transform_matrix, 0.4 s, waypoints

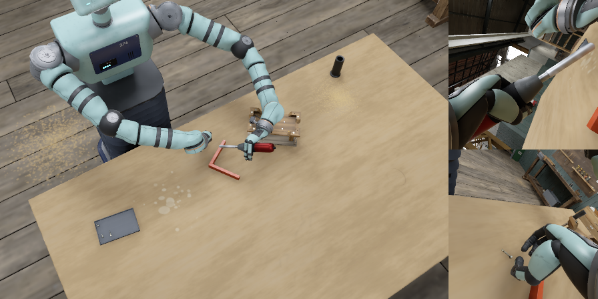R 442 166 23, -4 -4 -100, -47 88 -1, 6, tips 15 26 90, 15 52 91, 5 37 62. L 632 248 133, 50 -53 -69, -18 71 -68, 0, tips 12 -35 102, 17 -39 103, 4 -34 101. Base. Camera 1260 -231 1492, -44 27 -86, 51 86 0
right matrix: -0.882 -0.470 -0.040 0.442 -0.469 0.883 -0.037 0.166 0.052 -0.014 -0.999 0.023; gripper: 0.006; thumb: 0.015 0.026 0.090; index: 0.015 0.052 0.091; middle: 0.005 0.037 0.062
left matrix: -0.848 -0.181 0.498 0.632 -0.463 0.710 -0.530 0.248 -0.258 -0.680 -0.686 0.133; gripper: 0.000; thumb: 0.012 -0.035 0.102; index: 0.017 -0.039 0.103; middle: 0.004 -0.034 0.101
base: 0.000 0.000 0.000

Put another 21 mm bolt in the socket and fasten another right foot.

right matrix: -0.880 -0.475 -0.011 0.431 -0.475 0.880 -0.013 0.161 0.016 -0.007 -1.000 -0.005; gripper: 0.005; thumb: 0.015 0.027 0.091
left matrix: -0.849 -0.182 0.496 0.631 -0.462 0.713 -0.527 0.249 -0.258 -0.677 -0.690 0.134; thumb: 0.018 -0.057 0.092; index: 0.015 -0.018 0.090; middle: 0.004 -0.032 0.099
